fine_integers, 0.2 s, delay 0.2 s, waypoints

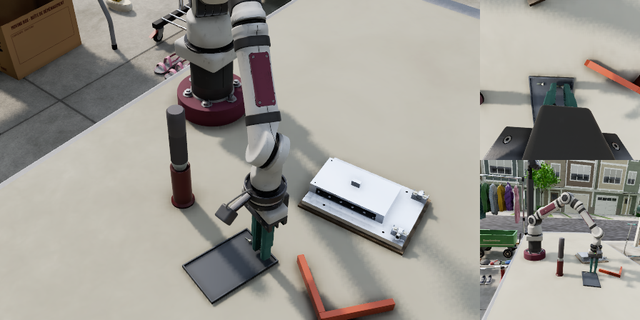R 370 -287 25, 0 0 -100, 96 -29 0, 14. Camera 716 -785 821, -45 57 -69, 77 63 1
37039,-28703,2479,25234,18629,-5,1405

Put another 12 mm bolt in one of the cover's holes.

34812,-23854,5433,27725,14692,-25,19
